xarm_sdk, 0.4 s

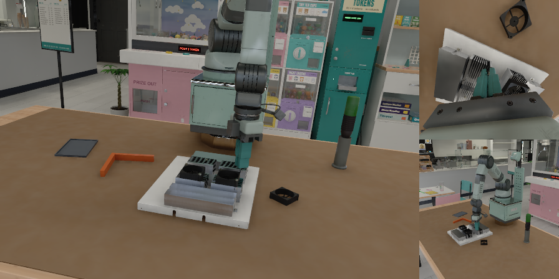R 377 94 81, 0 0 -100, 83 55 0, 6. Camera 1210 152 428, -93 -17 -33, -20 98 7
arm.set_servo_cartesian([376.5, 94.0, 81.0, 179.8, -0.1, 123.4])
arm.set_gripper_position(55)

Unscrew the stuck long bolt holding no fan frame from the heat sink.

arm.set_servo_cartesian([376.6, 94.1, 81.0, 179.8, 0.0, 125.4])
arm.set_gripper_position(2)
